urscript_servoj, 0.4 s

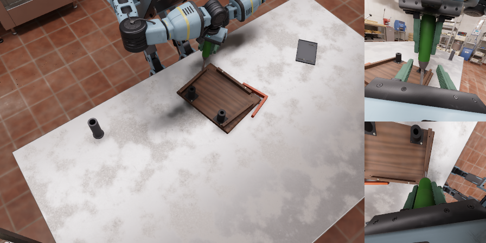R joints 128 24 -92 106 -79 92 -41, 446 -69 948, -6 -4 -100, -84 -54 7, 32. L joints 93 38 -104 130 -45 -40 -79, 419 -41 913, 54 -84 -1, -84 -54 -4, 60. Torso joints 378. Base. Camera 1117 -696 1961, -39 29 -88, 59 81 1
servoj([2.2262, 0.4215, -1.6038, 1.8451, -1.3866, 1.6033, -0.7224]) # right
rq_move(180) # right
servoj([1.6191, 0.6702, -1.8098, 2.2614, -0.7820, -0.6977, -1.3874]) # left
rq_move(116) # left
set_torso([0.378])
set_base([0.000, 0.000, 0.0000])

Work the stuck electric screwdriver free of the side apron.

servoj([2.2288, 0.4268, -1.6071, 1.8656, -1.4137, 1.5892, -0.7076]) # right
rq_move(255) # right
servoj([1.6190, 0.6703, -1.8093, 2.2601, -0.7825, -0.6964, -1.3861]) # left
set_base([0.000, 0.000, 0.0001])
